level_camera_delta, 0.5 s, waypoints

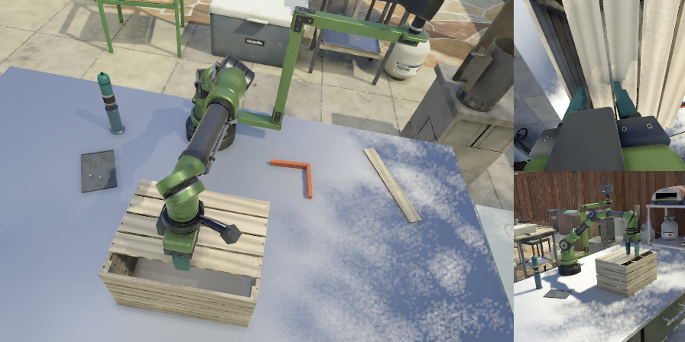R -64 633 296, 0 100 0, 13 0 99, 51. Camera 840, 9 77 63, 99 -12 0

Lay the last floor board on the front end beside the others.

R500500500500500500473
